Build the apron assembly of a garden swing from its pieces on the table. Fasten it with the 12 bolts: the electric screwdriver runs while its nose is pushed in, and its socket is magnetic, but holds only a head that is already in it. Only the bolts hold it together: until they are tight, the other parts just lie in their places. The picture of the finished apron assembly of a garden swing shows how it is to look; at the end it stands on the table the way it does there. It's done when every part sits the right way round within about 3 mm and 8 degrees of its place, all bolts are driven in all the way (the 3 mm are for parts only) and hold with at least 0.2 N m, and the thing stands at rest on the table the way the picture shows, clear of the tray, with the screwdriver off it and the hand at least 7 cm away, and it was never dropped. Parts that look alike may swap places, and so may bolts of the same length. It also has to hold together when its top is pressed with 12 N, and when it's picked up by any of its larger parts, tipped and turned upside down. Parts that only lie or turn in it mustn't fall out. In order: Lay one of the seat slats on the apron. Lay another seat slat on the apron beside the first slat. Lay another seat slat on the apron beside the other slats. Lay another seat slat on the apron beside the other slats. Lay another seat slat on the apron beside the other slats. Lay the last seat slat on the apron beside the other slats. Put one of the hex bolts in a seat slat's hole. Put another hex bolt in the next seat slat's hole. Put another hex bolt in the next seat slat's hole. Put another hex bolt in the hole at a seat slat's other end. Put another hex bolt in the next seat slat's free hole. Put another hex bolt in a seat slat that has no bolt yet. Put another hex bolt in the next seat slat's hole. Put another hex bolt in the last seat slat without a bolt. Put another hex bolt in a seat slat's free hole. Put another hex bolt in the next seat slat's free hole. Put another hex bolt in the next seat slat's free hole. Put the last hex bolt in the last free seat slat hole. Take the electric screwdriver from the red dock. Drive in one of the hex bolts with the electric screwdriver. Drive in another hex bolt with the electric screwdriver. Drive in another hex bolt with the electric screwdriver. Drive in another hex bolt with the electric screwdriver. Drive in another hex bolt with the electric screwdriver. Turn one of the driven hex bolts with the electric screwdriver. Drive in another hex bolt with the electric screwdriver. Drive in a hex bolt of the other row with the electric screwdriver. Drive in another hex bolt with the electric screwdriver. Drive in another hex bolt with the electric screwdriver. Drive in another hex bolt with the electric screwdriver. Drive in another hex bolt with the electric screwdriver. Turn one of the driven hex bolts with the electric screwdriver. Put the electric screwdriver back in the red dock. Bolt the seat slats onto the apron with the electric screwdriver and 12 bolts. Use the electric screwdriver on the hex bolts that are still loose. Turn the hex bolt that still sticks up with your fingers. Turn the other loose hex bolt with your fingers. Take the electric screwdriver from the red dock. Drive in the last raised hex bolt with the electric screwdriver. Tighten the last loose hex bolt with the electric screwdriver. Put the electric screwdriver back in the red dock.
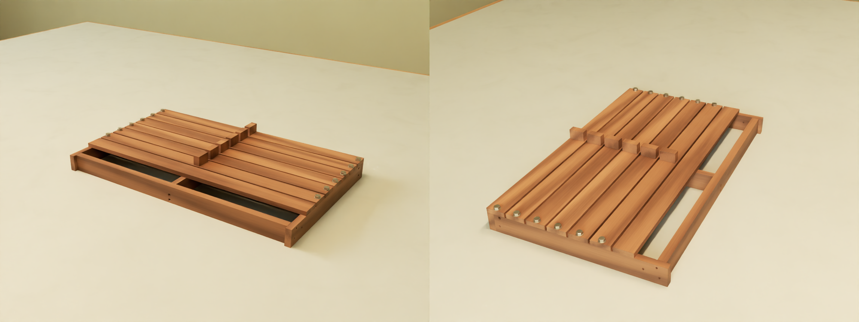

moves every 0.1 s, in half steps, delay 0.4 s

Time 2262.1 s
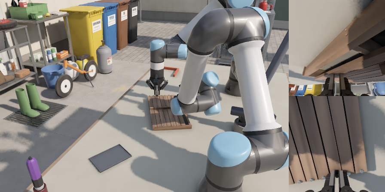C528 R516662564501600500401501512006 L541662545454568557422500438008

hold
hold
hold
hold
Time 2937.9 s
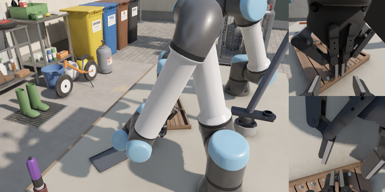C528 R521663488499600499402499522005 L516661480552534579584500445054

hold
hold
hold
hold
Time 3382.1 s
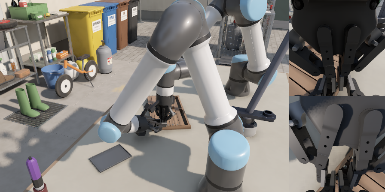C528 R520663488497600499433499574005 L519662487578534553556501417032

hold
hold
hold
hold
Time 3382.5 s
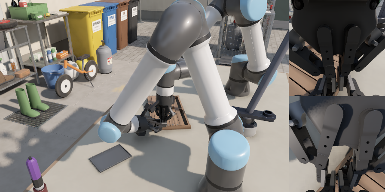C528 R520663488497600499433499574005 L519662487578534553556501417032

hold
L498500501499498498500
L498500501499490498500
L500500500500480500500
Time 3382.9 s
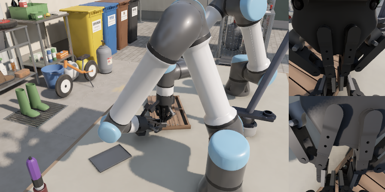C528 R520663488497600499433499574005 L519662487578534553556501417032

L500502500500476500500
L500502500500476500500
L500500500500476500500
L500500500498478501500
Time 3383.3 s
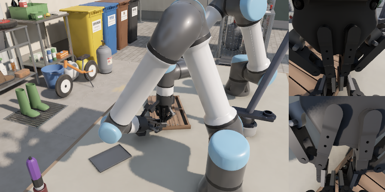C528 R520663488497600499432499573005 L519662487575533557560500420031

hold
hold
hold
hold
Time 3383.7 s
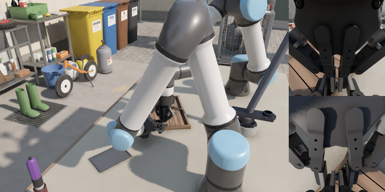C528 R520663488497600499432499573005 L519662487565534568573500431031

hold
hold
hold
hold
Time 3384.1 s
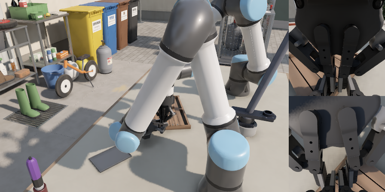C528 R520663488497600499431499573005 L519662487563534570574500433031

hold
hold
R512544509504500495500
R512544509504498495500
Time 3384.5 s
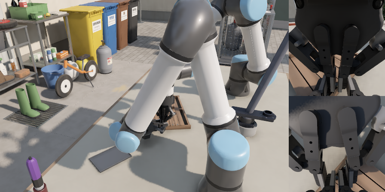C528 R520663488497600499431499573005 L519662487563534570574500433031

R512544509503496496500
R512544509503494496500
R512544509504492495500
R511544508504492495500
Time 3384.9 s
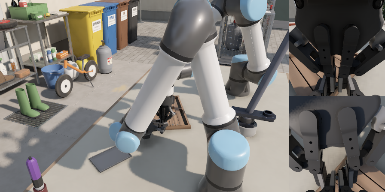C528 R520663488497600499431499573005 L519662487563534570575500433031

R512544509503494496500
hold
hold
hold
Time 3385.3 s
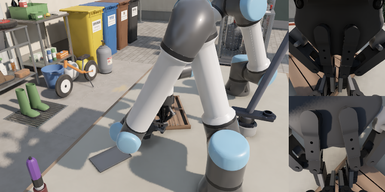C528 R520663488497600499429499571005 L519662487562534571575500434031

hold
hold
hold
hold
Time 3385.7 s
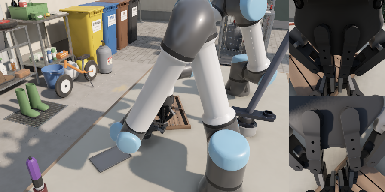C528 R520663488497600499429499570005 L519662487562534571575500434031

hold
hold
hold
hold
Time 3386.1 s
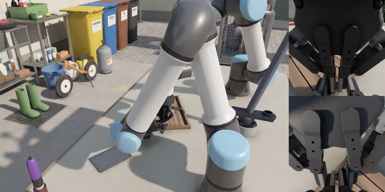C528 R520663488497600499428499570005 L519662487562534571575500434030

hold
hold
hold
hold
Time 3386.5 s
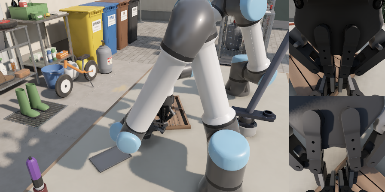C528 R520663488497600499428499570005 L519662487562534571575500434030

hold
hold
hold
hold
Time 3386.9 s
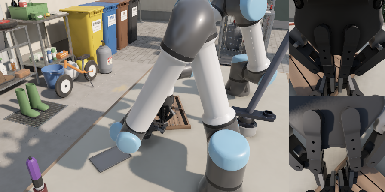C528 R520663488497600499428499570005 L519662487562534571575500434030

hold
hold
hold
hold
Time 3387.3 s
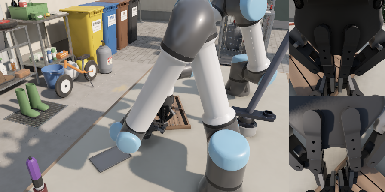C528 R520663488497600499428499570005 L519662487562534571575500434030

hold
hold
hold
hold
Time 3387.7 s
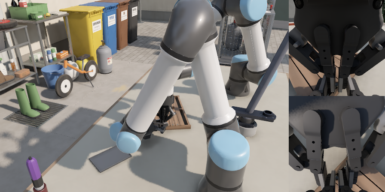C528 R520663488497600499428499570005 L519662487562534571575500434030

hold
hold
hold
hold
hold
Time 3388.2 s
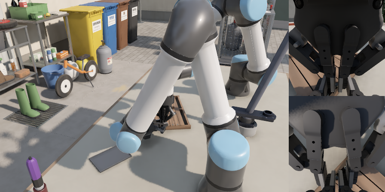C528 R520663488497600499428499570005 L519662487562534571575500434030

hold
hold
hold
hold
hold
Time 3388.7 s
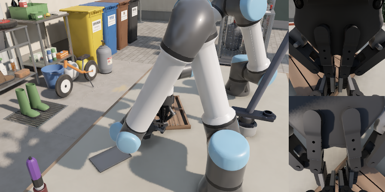C528 R520663488497600499428499570005 L519662487562534571575500434030

hold
hold
hold
hold
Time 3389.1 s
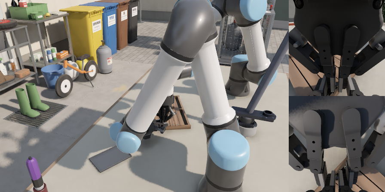C528 R520663488497600499428499570005 L519662487562534571575500434030

hold
hold
R511542508503498496500
R511542508503496496500
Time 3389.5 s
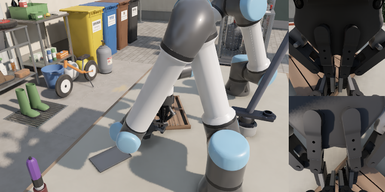C528 R520663488497600499428499569005 L519662487562534571575500434030

hold
R512544509503496496500
R512544509503496496500
R512544509503494496500
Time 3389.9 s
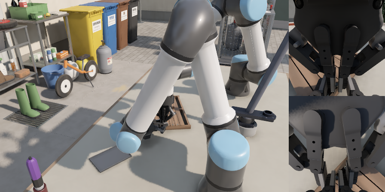C528 R520663488497600499428499569005 L519662487562534571575500434030

hold
hold
hold
hold
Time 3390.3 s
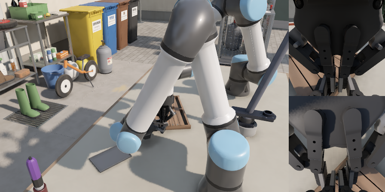C528 R520663488497600499427499568005 L519662487562534571575500434030

hold
hold
hold
hold
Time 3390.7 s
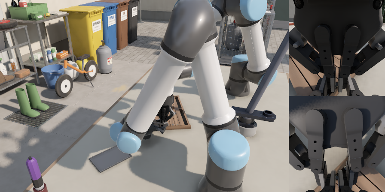C528 R520663488497600499426499568005 L519662487562534571575500434030

hold
hold
hold
hold
